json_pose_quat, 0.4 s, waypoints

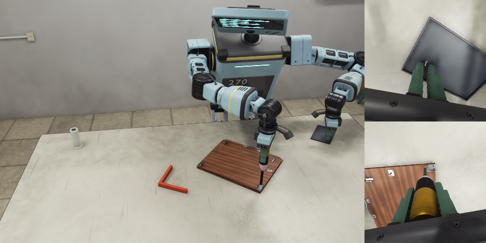R 623 -56 167, 1 0 -100, 86 -51 1, 35. L 316 372 17, 0 0 -100, -94 35 0, 8. Base. Camera 1671 -446 995, -85 6 -52, 8 100 -3
{"right": {"position": [0.623, -0.056, 0.167], "rotation": [0.001, 0.868, 0.496, 0.004], "gripper": 0.035}, "left": {"position": [0.316, 0.372, 0.017], "rotation": [0.000, 0.572, -0.820, -0.001], "gripper": 0.008}, "base": [0.000, 0.000, 0.000]}

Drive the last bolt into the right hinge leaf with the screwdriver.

{"right": {"position": [0.623, -0.056, 0.163], "rotation": [0.000, 0.868, 0.496, 0.002], "gripper": 0.025}, "left": {"position": [0.317, 0.372, 0.014], "rotation": [0.000, 0.572, -0.820, -0.002], "gripper": 0.009}}
